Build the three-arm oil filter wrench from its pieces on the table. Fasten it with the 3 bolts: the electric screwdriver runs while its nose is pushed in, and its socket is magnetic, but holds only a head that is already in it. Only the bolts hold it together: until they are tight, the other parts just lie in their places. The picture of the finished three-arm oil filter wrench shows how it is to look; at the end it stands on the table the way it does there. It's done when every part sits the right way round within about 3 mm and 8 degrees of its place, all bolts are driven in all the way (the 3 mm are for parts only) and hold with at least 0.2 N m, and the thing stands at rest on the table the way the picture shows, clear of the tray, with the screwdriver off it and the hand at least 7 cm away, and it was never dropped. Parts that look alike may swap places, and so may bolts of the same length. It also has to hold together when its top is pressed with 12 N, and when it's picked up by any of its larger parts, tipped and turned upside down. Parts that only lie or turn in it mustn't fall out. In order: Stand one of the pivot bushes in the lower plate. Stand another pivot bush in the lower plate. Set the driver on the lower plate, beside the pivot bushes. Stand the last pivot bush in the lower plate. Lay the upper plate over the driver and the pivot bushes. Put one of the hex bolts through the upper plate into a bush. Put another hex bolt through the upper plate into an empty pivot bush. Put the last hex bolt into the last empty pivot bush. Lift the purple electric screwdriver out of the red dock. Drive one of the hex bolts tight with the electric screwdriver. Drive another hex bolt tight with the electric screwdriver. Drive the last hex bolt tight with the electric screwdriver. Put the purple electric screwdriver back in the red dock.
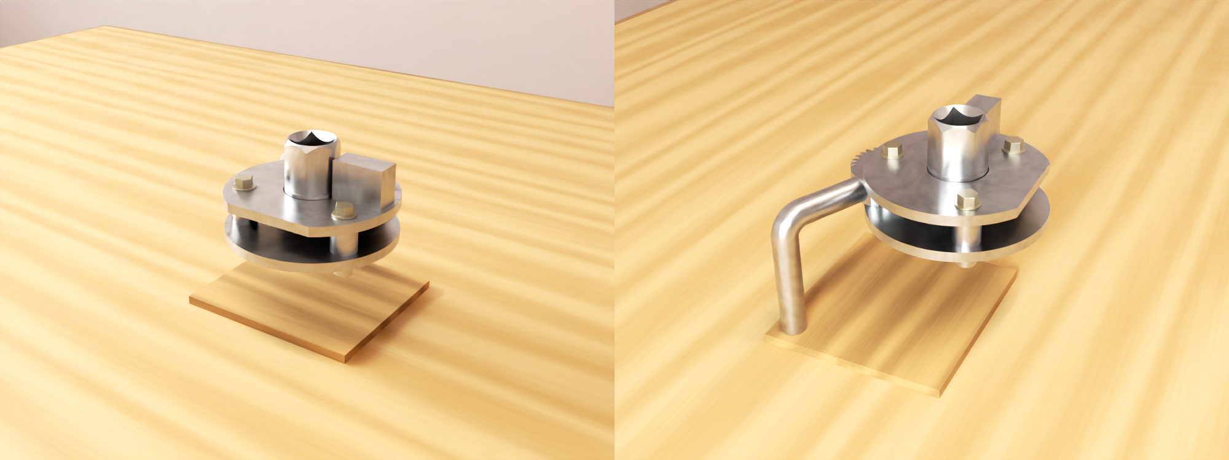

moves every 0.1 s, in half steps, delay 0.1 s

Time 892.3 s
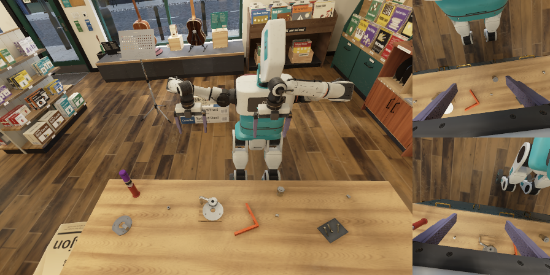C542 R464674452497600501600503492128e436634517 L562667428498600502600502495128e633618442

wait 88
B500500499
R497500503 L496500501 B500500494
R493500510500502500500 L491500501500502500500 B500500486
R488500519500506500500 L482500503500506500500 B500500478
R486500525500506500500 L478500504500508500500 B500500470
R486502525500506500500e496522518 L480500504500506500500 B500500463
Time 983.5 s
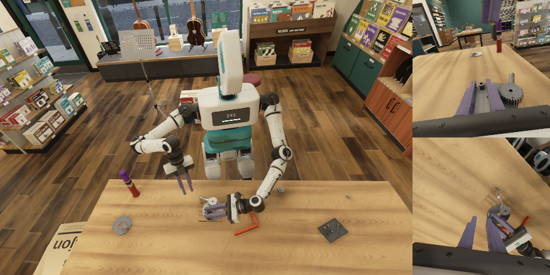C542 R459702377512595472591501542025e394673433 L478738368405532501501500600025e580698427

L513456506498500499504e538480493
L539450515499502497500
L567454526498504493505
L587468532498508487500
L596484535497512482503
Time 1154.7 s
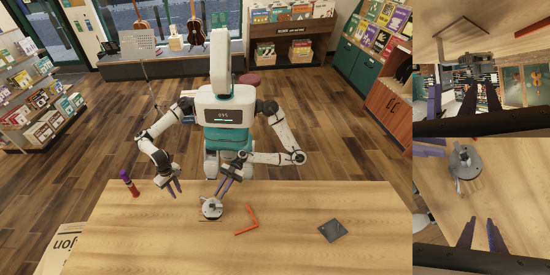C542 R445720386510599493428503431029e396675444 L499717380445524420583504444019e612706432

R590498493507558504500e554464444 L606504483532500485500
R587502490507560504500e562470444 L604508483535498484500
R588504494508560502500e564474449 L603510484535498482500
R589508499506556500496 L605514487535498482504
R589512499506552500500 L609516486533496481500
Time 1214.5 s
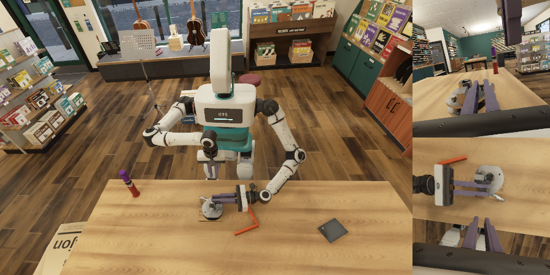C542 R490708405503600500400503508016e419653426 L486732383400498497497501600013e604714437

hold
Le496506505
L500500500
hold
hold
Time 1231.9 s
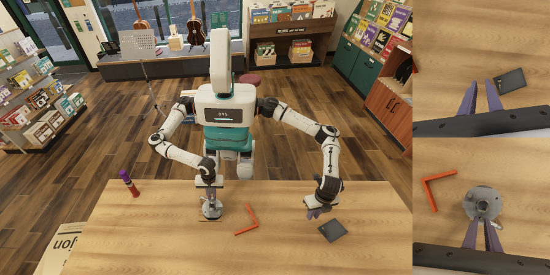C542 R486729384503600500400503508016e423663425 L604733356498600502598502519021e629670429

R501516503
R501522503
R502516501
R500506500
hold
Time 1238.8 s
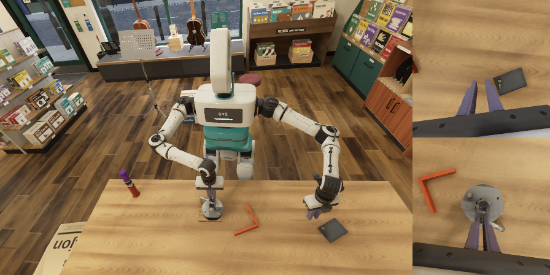C542 R486731385503600500400503508009e423664425 L604733356498600502598502519021e629670429

R500456500
R497452497500502500500
R494440486498508499500
R487436475496522501500
R476446457488546505500
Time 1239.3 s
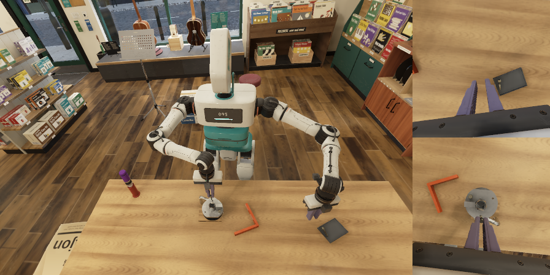C542 R485717383503600498401503514009e423658424 L604733356498600502598502519021e629670429

R465470445484560505500
R461508446484556505500
R466538456487544507500
R483554474492524504500
R497552489
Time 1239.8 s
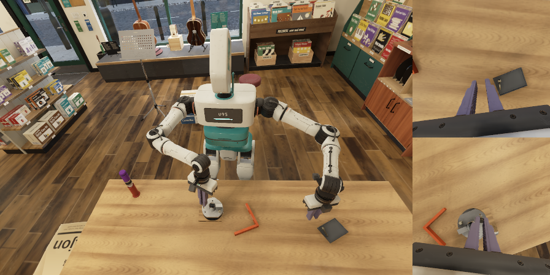C542 R477717370494599487417503556009e423655424 L604733356498600502598502519021e629670429

R501532498
R500512500
R499504502
hold
hold
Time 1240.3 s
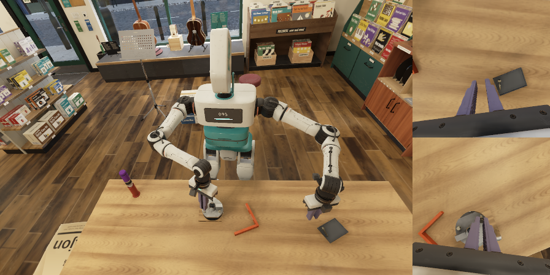C542 R477724369494599486418503557009e423659424 L604733356498600502598502519021e629670429

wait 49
R500502500
R503504499499500502500
R503506497
R503506499
R503506499
R501506498
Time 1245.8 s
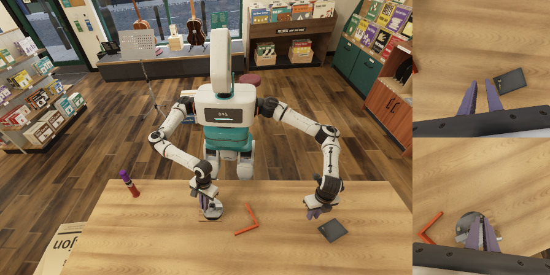C542 R477725369493599485418503557009e424659424 L604733356498600502598502519021e629670429

R501506498
hold
hold
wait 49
R499506502
R501504504
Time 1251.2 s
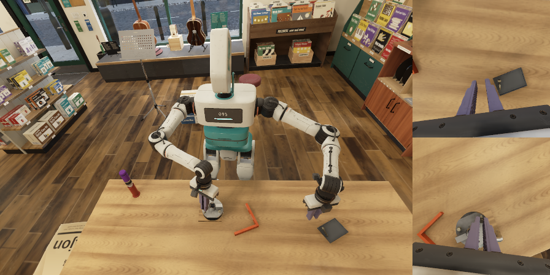C542 R478725368493599485418503557009e424659424 L604733356498600502598502519021e629670429

R499504504
R497504501
R496504501
R496506499
R497506497
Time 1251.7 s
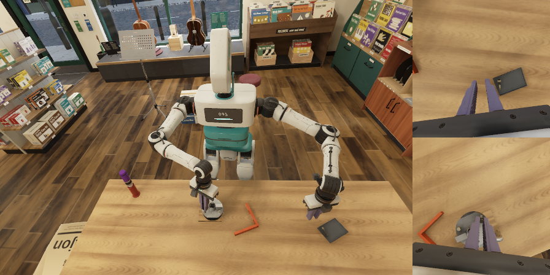C542 R477725369494599485418503557009e424659424 L604733356498600502598502519021e629670429

R499506496
R501506496
R503506497
R503506499
R504504501
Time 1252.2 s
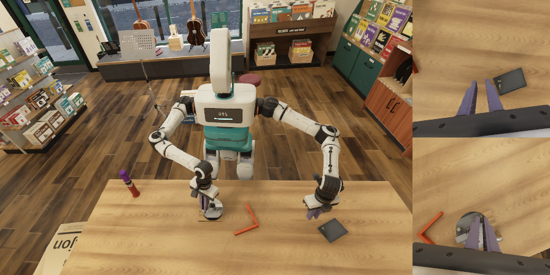C542 R478725368493599486418502557009e425659424 L604733356498600502598502519021e629670429

R501504503
hold
R499506502
R498506499
hold
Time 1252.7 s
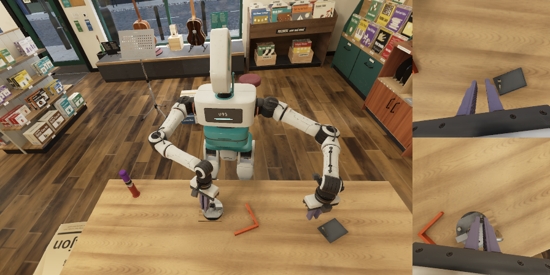C542 R478725369493599485418503557009e425659424 L604733356498600502598502519021e629670429

hold
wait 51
R497506501
R495504503
R493504502
R493506502
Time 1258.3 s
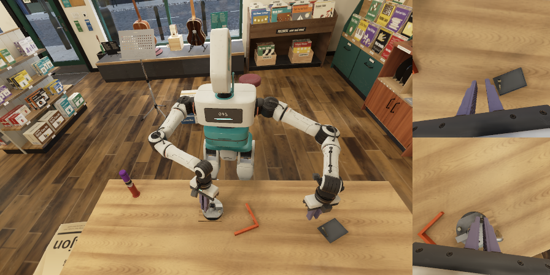C542 R477725369494599485418503557009e424659424 L604733356498600502598502519021e629670429

R497506501
R500506500
hold
hold
hold
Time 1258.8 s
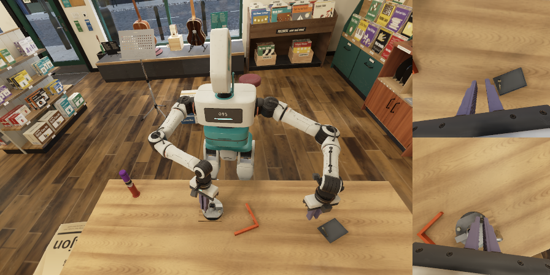C542 R477725369493599485418503557009e424659424 L604733356498600502598502519021e629670429

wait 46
R500506500
R503506499
hold
R502506501
R499504502
hold
R497504501
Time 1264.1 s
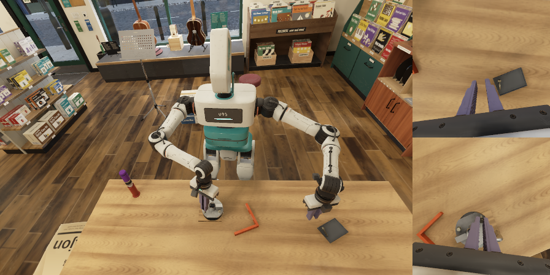C542 R477725369493599485418503557009e424659424 L604733356498600502598502519021e629670429

R496504499
R497506497
R497506495
R499506496
R501504496
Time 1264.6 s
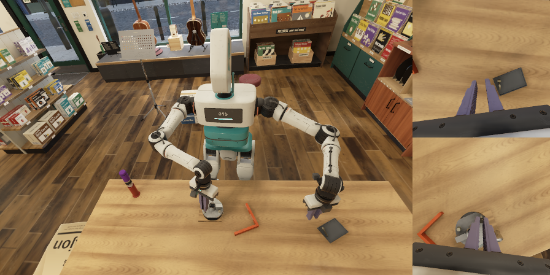C542 R477725368493599486418503557009e425659424 L604733356498600502598502519021e629670429

R503504499
R504504501
R501506503
R499508504
R497508503
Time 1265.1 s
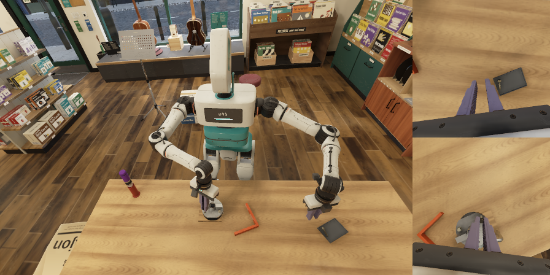C542 R478725368493599485418503557009e424659424 L604733356498600502598502519021e629670429

hold
hold
hold
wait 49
R498504499
R498500499
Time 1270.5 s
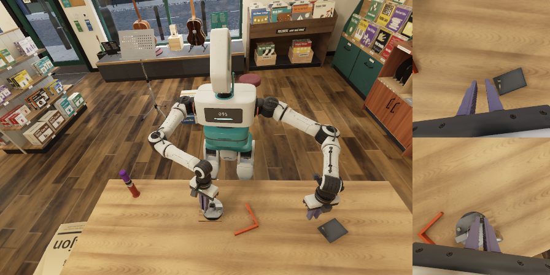C542 R477725368493599485418503557009e424659424 L604733356498600502598502519021e629670429

R498498499
R499498502501500498500
hold
R502504501
hold
